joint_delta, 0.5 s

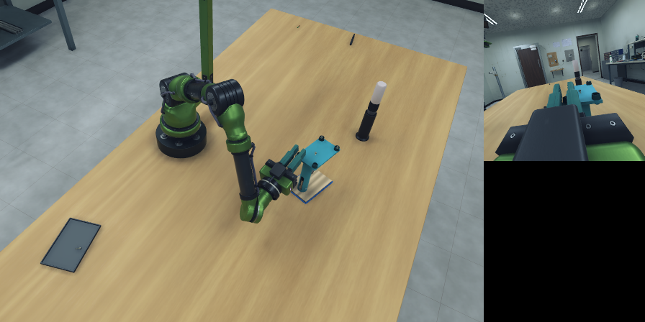R joints 28 55 -2 100 19 151 144, 411 -1 926, 17 94 28, 98 -17 -1, 14. Camera 613 -773 1724, -30 61 -74, 87 48 4

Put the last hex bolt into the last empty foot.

R524439460548473496519503
